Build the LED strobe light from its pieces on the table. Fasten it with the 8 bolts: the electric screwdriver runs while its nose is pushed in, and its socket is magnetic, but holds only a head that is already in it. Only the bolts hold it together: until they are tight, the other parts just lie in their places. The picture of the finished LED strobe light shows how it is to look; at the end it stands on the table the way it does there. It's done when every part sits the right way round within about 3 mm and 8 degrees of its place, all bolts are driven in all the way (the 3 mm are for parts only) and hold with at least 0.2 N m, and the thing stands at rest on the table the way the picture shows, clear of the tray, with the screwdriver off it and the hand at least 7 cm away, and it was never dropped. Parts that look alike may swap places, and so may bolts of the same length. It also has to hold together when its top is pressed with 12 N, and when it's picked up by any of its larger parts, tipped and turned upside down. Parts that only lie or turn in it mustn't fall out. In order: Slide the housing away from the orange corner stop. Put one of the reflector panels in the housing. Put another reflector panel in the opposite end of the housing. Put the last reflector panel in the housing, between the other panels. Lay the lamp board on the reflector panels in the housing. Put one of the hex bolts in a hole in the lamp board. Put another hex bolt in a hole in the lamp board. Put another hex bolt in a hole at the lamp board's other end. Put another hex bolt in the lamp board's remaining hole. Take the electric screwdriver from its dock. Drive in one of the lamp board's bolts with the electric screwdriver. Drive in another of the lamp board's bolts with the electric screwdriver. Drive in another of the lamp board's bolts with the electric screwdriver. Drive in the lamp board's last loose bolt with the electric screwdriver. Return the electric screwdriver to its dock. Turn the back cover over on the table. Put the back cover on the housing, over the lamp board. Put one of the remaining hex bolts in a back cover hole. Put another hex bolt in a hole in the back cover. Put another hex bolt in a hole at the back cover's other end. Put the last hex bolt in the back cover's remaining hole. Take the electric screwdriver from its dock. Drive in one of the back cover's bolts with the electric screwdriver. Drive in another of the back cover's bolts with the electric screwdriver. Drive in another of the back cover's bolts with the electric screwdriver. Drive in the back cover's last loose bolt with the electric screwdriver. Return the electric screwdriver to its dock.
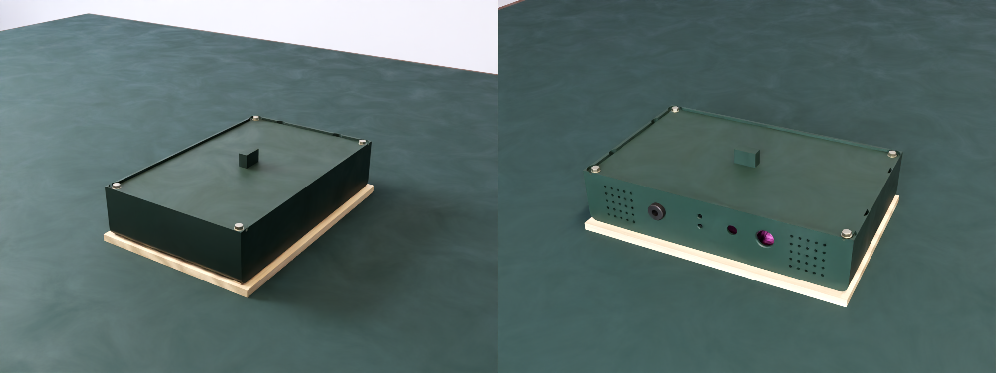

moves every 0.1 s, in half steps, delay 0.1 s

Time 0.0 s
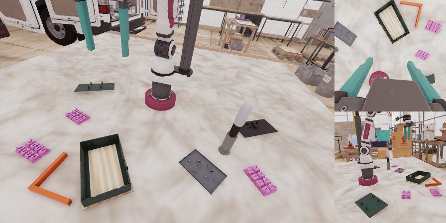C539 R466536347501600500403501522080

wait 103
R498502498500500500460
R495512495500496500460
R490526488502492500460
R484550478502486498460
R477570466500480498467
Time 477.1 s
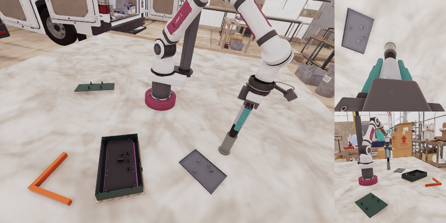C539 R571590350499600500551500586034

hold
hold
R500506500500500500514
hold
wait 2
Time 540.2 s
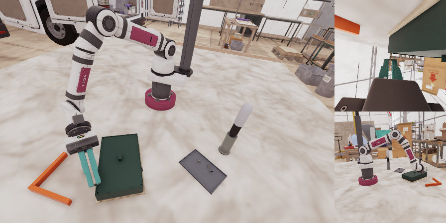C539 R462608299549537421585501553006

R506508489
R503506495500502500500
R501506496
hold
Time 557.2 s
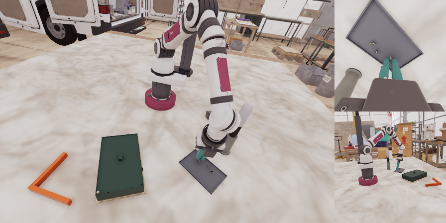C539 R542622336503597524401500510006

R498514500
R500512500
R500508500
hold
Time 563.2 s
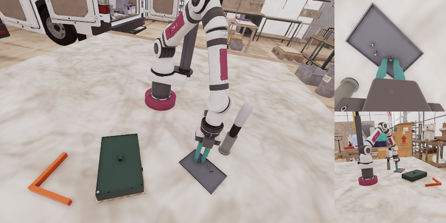C539 R542625336499600493402500519014

hold
hold
R498498500
R498494500
R498486500
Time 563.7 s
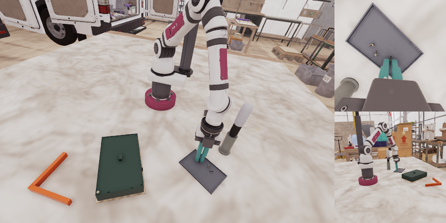C539 R542625336499600493402501519006

R500482500
R500484500
R500488500
hold
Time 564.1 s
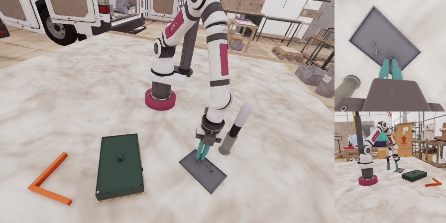C539 R542621336499600493402501519006

hold
hold
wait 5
R500500498502498502500
R497498495502494502500
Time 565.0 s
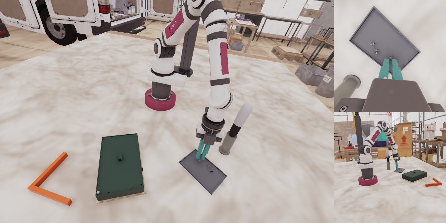C539 R542621336499600493402500519006

R492494492503484507500
R482490488504472511500
R475488484509462516500
R469484481511452523500
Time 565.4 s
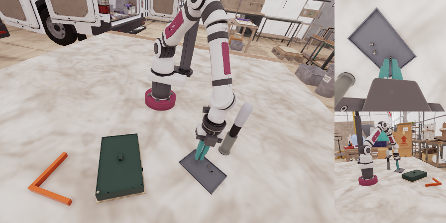C539 R539620334494600495400494504006

R466480478512446527500
R464480478514444528500
R464480476518444531500
R463480473519446533500
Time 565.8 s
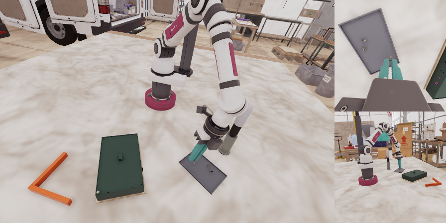C539 R532616330478597500408479466006

R463476471519446533500
R464476469519448533500
R462476469521450535500
R462476469524452538500
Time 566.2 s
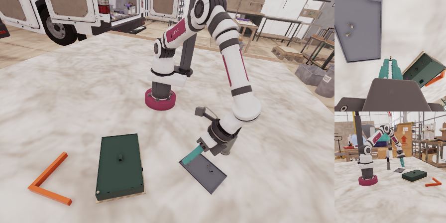C539 R525611324456590501434469432006

R462476467526452539500
R461476465528454541500
R459474464530458541500
R459476462531464544500
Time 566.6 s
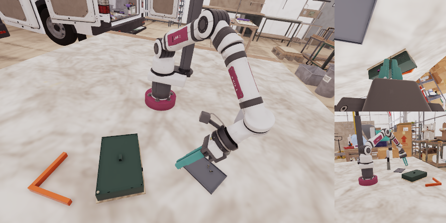C539 R517606317433575499469472409006

R458480460531468544500
R459492462532472542500
R465504466530478539500
R468516470525484534500
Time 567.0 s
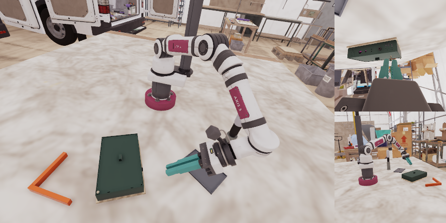C539 R509603310415553499495489401006

R472524477521488527500
R478524487515492518500
R485520493510496512500
R493512494
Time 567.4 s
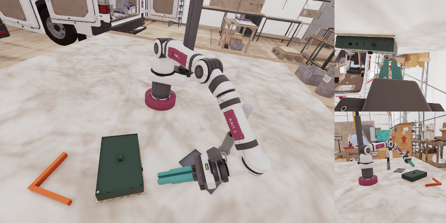C539 R503607306408538499502502400006

R498506498502498502500
R500502500
hold
hold
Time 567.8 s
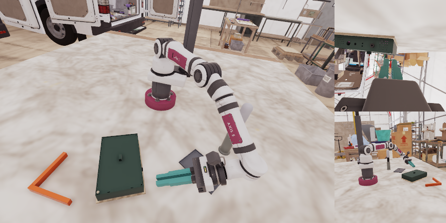C539 R503608306407536499503504400006

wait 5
R498500500
R492500500
R483500502
R469500501
R459502499
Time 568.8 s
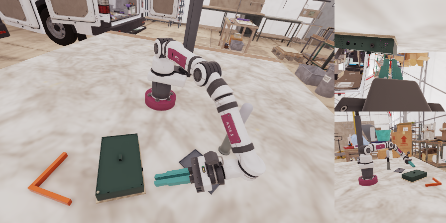C539 R501608306407536498503504400006

R457506499
R464506498
R476506499
R488506497
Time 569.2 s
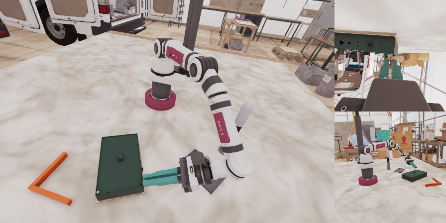C539 R492609305407536499503504400006

R494506499
hold
R498504500
R498504500
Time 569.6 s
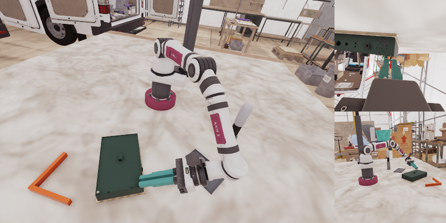C539 R491610305407536498503504400006

hold
hold
R496504499
hold
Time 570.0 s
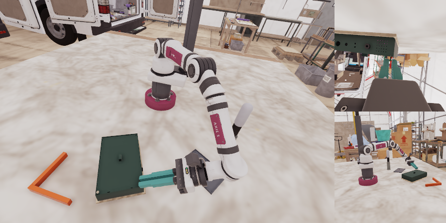C539 R491610305407536498503504400006

hold
R500502500
R502502500
R502502500
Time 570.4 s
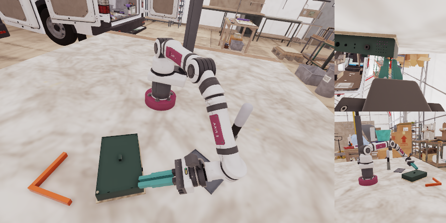C539 R491611305407536499503504400006

R502502500
hold
hold
hold
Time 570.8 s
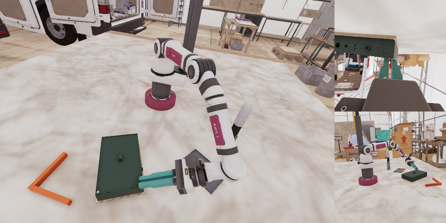C539 R491611305407536499503504400006

hold
R500500500500500500515
R500500500500500500506
hold
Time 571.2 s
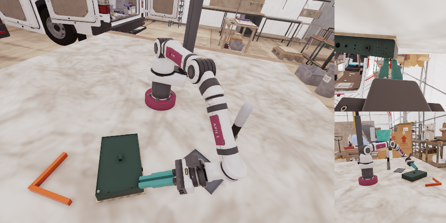C539 R491611305407536499503504400006

hold
R500498500
R502494500
R506486499
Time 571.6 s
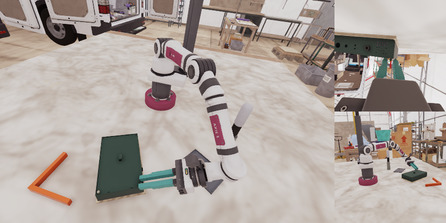C539 R491611305407536499503504400012

R510480500
R512478501
R512480501
R508486500
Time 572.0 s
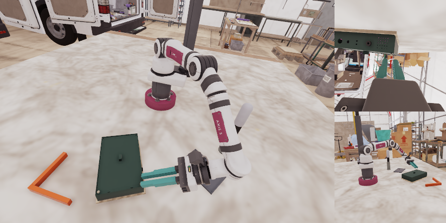C539 R493607305407536498503504400012

R504492501
hold
hold
hold
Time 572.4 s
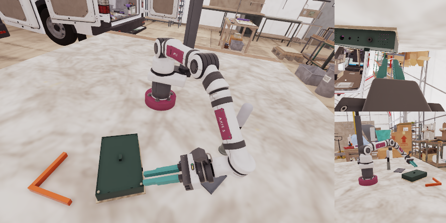C539 R494606305407536499503504400012

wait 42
R504500501502500498505
R511496505508496493500
R523494509517492487500
R535494516529486480497
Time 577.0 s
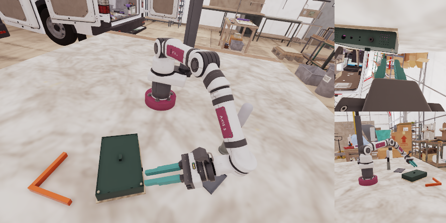C539 R495605306408539498505507400017

R546496523539480472500
R556496527545474465500
R563498528547470461500
R569504532546468457500
